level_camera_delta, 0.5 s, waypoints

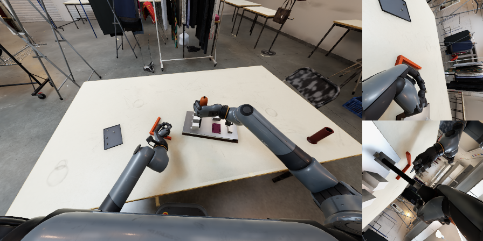R 75 418 465, -47 4 88, -88 3 -47, 0, tips 38 58 105, 24 37 70, 6 36 69, -13 33 63. L -68 508 399, 53 -9 84, 65 -60 -47, 0, tips 17 -40 107, 24 -50 109, 6 -45 66, -13 -42 58. Base. Camera 601, 0 77 64, 100 0 0

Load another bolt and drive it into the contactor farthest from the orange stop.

R500498500499500500500t499502499i499509487m502509489r501511490 L500500500t502496498i500503499m500500500r500501501 B500500500
